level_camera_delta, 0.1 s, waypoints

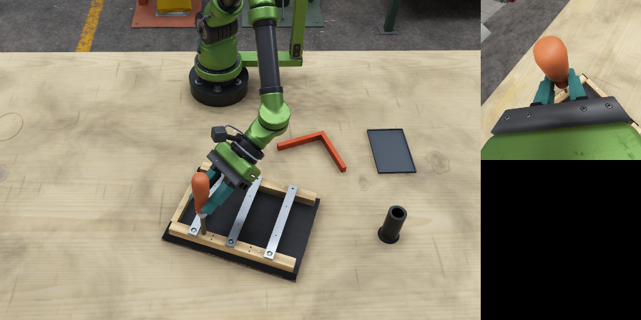R -74 822 580, -64 58 -51, -62 0 78, 29. Camera 983, 0 77 64, 100 0 0

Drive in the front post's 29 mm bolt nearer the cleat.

R500503500501500499471
